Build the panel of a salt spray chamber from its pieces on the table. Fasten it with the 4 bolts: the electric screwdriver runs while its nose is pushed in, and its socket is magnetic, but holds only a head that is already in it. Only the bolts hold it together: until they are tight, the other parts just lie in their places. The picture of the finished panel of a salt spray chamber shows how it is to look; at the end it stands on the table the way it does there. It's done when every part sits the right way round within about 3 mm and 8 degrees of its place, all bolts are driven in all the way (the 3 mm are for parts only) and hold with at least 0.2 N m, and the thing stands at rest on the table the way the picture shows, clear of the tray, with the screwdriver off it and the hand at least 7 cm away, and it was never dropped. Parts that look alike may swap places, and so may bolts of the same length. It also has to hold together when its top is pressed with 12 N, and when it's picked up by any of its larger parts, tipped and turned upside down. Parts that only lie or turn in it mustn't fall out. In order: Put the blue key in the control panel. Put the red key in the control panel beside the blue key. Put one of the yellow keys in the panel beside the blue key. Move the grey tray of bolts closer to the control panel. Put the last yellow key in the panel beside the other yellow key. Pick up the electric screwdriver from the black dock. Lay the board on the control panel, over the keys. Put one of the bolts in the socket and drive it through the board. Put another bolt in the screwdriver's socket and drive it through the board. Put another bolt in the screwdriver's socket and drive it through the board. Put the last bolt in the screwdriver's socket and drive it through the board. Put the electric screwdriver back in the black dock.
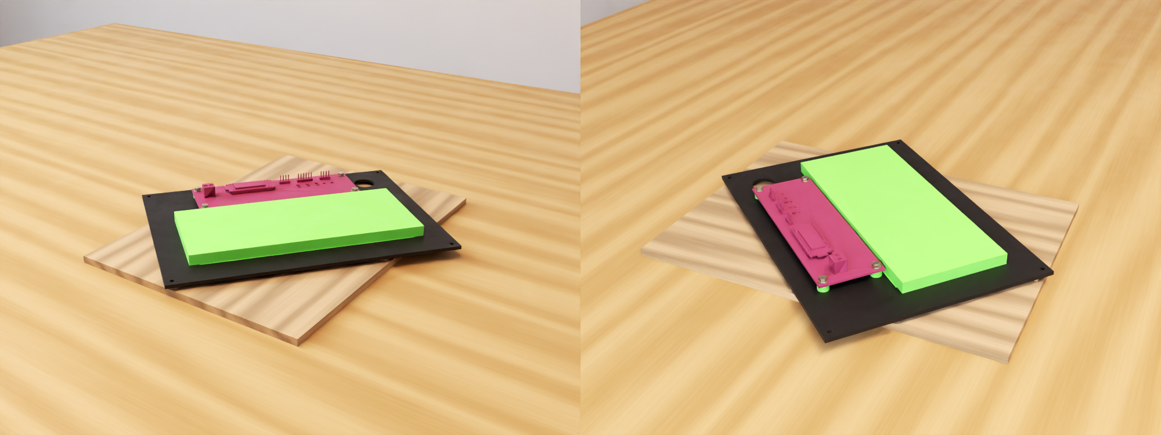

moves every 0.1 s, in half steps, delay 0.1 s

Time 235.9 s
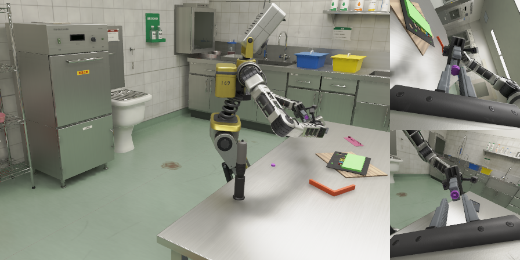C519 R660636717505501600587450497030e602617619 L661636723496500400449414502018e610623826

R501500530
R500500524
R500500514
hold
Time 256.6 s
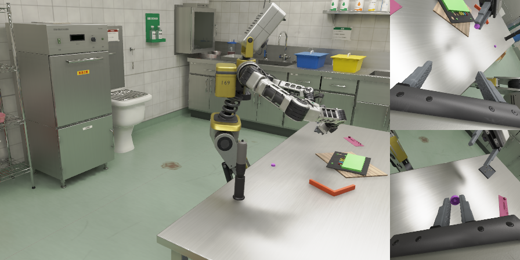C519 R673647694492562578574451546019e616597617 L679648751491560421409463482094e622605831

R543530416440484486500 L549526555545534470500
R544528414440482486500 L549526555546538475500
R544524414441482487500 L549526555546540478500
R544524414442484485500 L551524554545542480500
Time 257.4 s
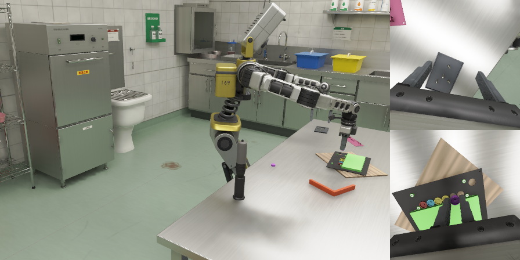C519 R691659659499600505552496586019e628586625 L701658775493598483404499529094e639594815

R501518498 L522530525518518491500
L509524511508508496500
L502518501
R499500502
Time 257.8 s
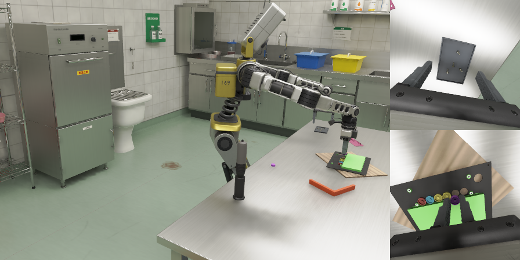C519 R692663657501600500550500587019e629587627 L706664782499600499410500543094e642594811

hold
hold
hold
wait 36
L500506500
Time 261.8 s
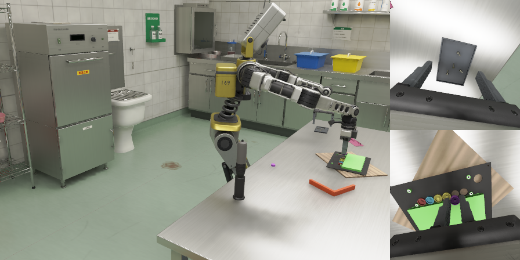C519 R692663657501600500550499587019e629587627 L706665781499600499410500543094e642594810

L500516500
L500526500
L502534501
L503534499
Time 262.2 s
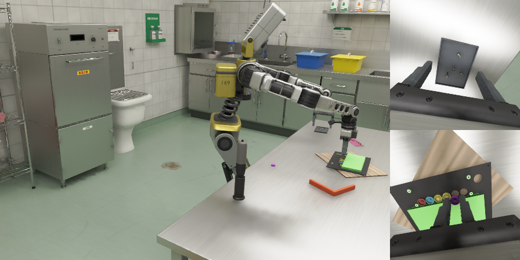C519 R692663657501600500550499587019e629587627 L706670781499600499410500543094e642597808

L502524501
L500512500
hold
hold
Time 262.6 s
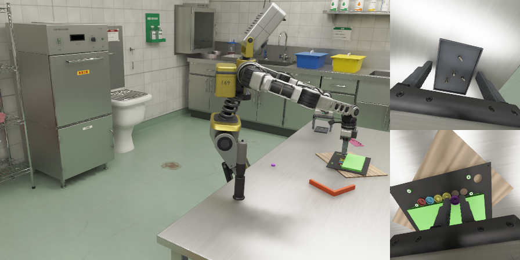C519 R692663657501600500550499587019e629587627 L707673781499600499410500543094e642598806

L500500500500500500494
hold
L500500500500500500494
hold
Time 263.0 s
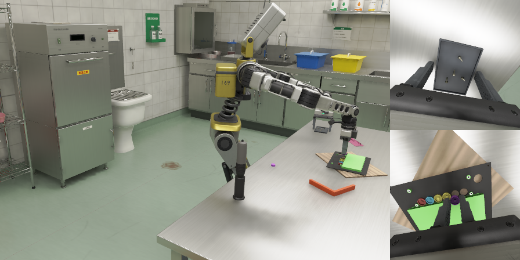C519 R692663657501600500550499587019e629587627 L707674781499600499410500543082e642598806

L500500500500500500494
hold
L500500500500500500494
hold
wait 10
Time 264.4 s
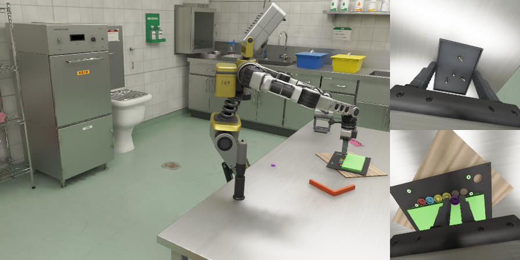C519 R692663657501600500550499587019e629587627 L707674781499600499410500543078e642598806

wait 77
R500502500
R500506500
R499514502
R499520502
R499524502
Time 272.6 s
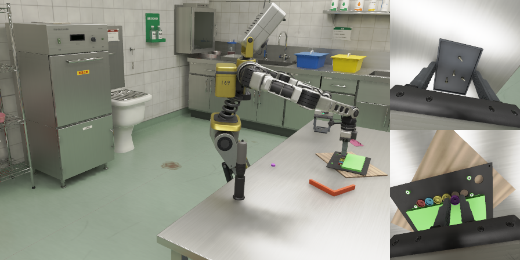C519 R692665657501600500550499587019e629588627 L707674781499600499410500543078e642598806

R499520502
R499514502
R500508500
R501504498
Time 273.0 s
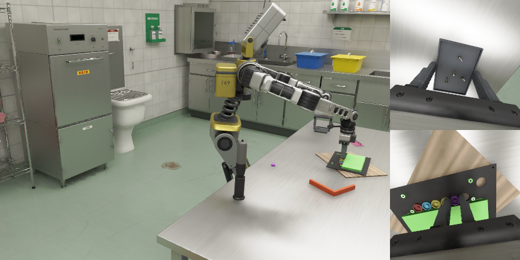C519 R691669657501600500550499587019e629590628 L707674781499600499410500543078e642598806

hold
R500502500
hold
hold
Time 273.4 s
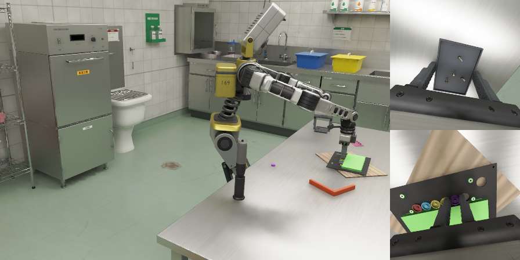C519 R692669657501600500550499587019e629590628 L707674781499600499410500543078e642598806

hold
hold
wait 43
R500500500500500500507
hold
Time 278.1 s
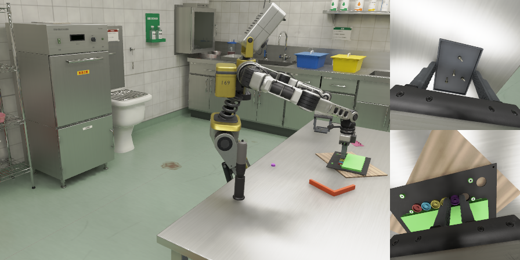C519 R692669657501600500550499587024e629590628 L707674781499600499410500543078e642598806

hold
hold
hold
hold
R500500500
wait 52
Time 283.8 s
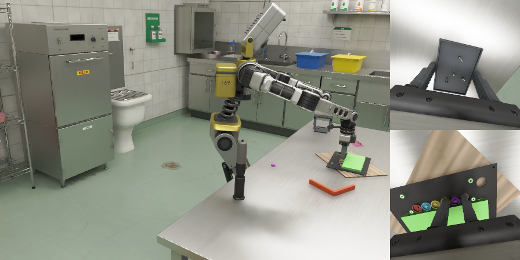C519 R692669657501600500550499587026e629590628 L707674781499600499410500543078e642598806

hold
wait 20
R500500500500500500497
hold
R500500500500500500497
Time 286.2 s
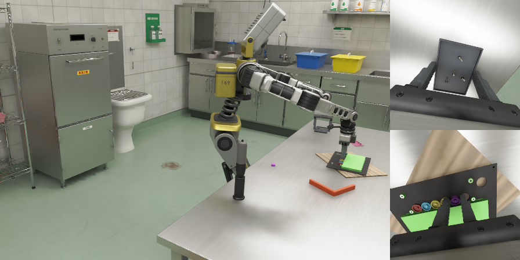C519 R692669657501600500550499587023e629590628 L707674781499600499410500543078e642598806

hold
R500500500500500500497
hold
hold
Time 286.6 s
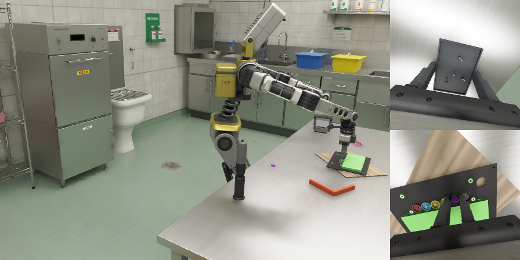C519 R692669657501600500550499587020e629590628 L707674781499600499410500543078e642598806

R501500498
hold
hold
R501502498500500500507
hold
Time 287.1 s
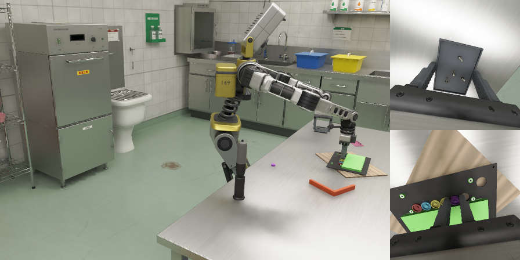C519 R692669657501600500550499587020e629590628 L707674781499600499410500543078e642598806

hold
hold
hold
R500500500
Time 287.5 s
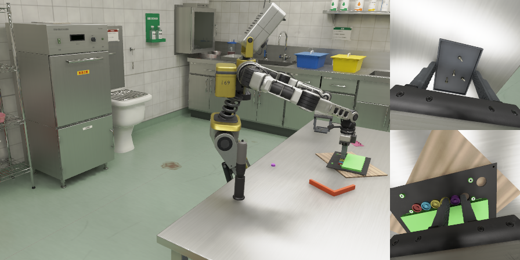C519 R692669657501600500550499587027e630590628 L707674781499600499410500543078e642598806

hold
hold
hold
hold
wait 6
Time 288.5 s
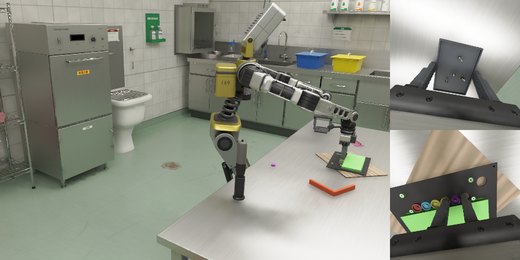C519 R692669657501600500550499587027e630590628 L707674781499600499410500543078e642598806

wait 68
R500500500500500500497
hold
R500500500500500500497
hold
R500500500500500500497
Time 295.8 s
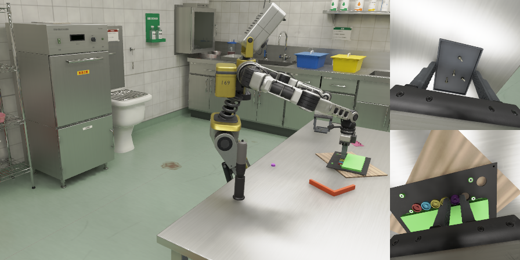C519 R692669657501600500550499587020e630590628 L707674781499600499410500543078e642598806

hold
hold
hold
R501500498
hold
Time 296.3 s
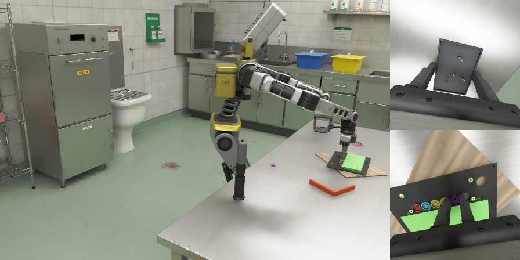C519 R692669657501600500550499587020e630590628 L707674781499600499410500543078e642598806

R501500498500500500507
hold
hold
hold
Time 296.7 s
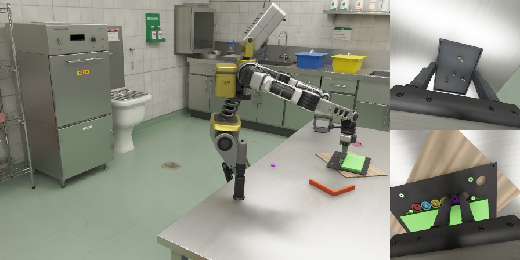C519 R692669657501600501550499587020e630590628 L707674781499600499410500543078e642598806

hold
hold
hold
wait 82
R502492501 L500492500
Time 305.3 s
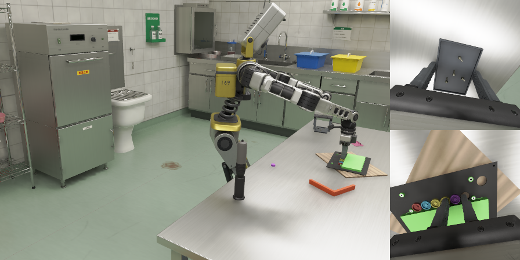C519 R692669657501600500550499587027e630590628 L707674781499600499410500543078e642598806

R502482501 L500482500
R509464497 L497464493500506500500
R518454491e509472504 L492448480501512498500
R523460487 L478452461501524498500
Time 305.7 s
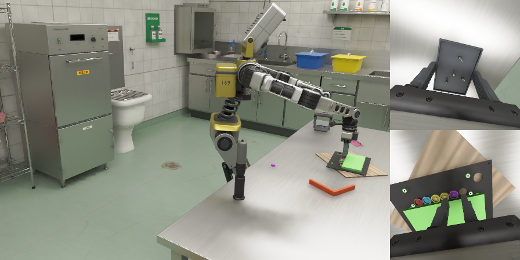C519 R694663656501600500550499587027e630587628 L705668780499600500412499547078e642596809

R521474487 L465474445500538500500
R513488492 L459492436499544502500
L462496435500544500500
R500498500 L461498437500546500500
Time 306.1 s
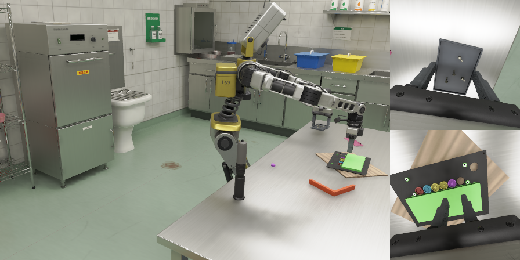C519 R698659654501600500550499587027e632585630 L698666767499600500430500571078e642595810

L459498436500546500500
L459496436500544500500
L461496437499544502500
L461496440499544502500
